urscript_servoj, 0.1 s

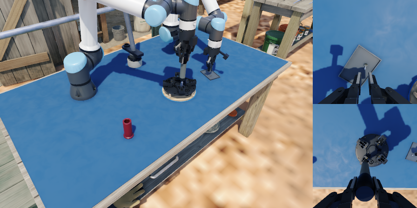R joints 31 9 94 103 91 30, 467 -29 255, 1 -1 -100, 0 100 -1, 35. L joints 2 1 136 137 90 -160, 428 271 61, 0 0 -100, 31 -95 0, 15. Camera 1108 -781 788, -57 50 -65, 66 75 0
servoj([0.5328, 0.1617, 1.6332, 1.7901, 1.5886, 0.5317]) # right
rq_move(152) # right
servoj([0.0378, 0.0133, 2.3769, 2.3914, 1.5676, -2.7923]) # left
rq_move(209) # left

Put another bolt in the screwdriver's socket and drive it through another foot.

servoj([0.5336, 0.1635, 1.6459, 1.8051, 1.5907, 0.5331]) # right
rq_move(179) # right
